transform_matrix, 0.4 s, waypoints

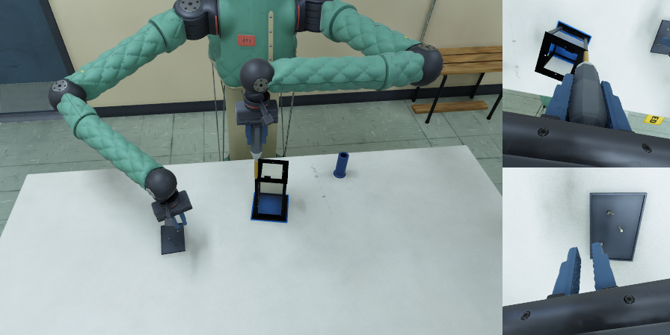R 764 -313 82, -6 12 -99, 30 -95 -13, 16. L 700 -59 367, 1 0 -100, 0 -100 0, 32. Base. Camera 1534 -140 1114, -69 5 -72, 8 100 -1
right matrix: 0.953 0.298 -0.061 0.764 0.303 -0.945 0.119 -0.313 -0.022 -0.131 -0.991 0.082; gripper: 0.016
left matrix: 1.000 -0.002 0.008 0.700 -0.002 -1.000 -0.004 -0.059 0.008 0.004 -1.000 0.367; gripper: 0.032
base: 0.000 0.000 0.000

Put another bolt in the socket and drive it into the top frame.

right matrix: 0.741 0.671 0.001 0.781 0.671 -0.741 -0.002 -0.350 0.000 0.002 -1.000 0.048
left matrix: 1.000 -0.002 0.007 0.700 -0.002 -1.000 -0.003 -0.060 0.007 0.003 -1.000 0.368; gripper: 0.018
